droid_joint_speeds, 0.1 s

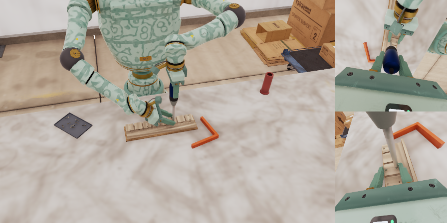R joints 78 18 -116 76 -29 23 -99, 471 55 792, -1 81 -59, 100 0 -1, 40. L joints 99 21 -97 93 122 -101 13, 487 64 963, -1 0 -100, -100 -1 1, 37. Torso joints 320. Base. Camera 1365 -165 1711, -71 16 -69, 22 98 0

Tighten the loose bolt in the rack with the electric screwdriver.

[0.00, 0.00, 0.00, 0.01, 0.00, -0.01, 0.00, 0.99, 0.14, 0.01, 0.02, 0.01, 0.17, -0.09, 0.03, 0.75, 0.000, 0.000, 0.000, 0.00]
